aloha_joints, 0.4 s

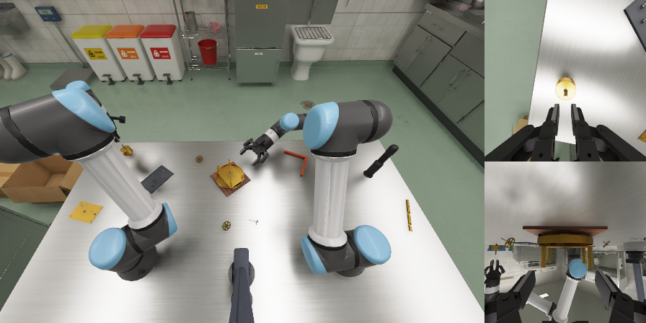R joints 7 36 95 77 36 30, 508 -37 84, -57 75 -35, -80 -61 0, 85. L joints -35 19 99 118 90 69, 616 649 140, 0 0 -100, -97 -24 0, 18. Camera -86 -1 856, 60 -1 -80, -2 -100 0
[-0.615, 0.336, 1.724, 2.057, 1.570, 1.199, 0.21, 0.116, 0.633, 1.655, 1.342, 0.630, 0.526, 0.99]

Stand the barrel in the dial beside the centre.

[-0.613, 0.332, 1.726, 2.056, 1.569, 1.501, 0.21, 0.116, 0.633, 1.655, 1.342, 0.630, 0.526, 0.99]
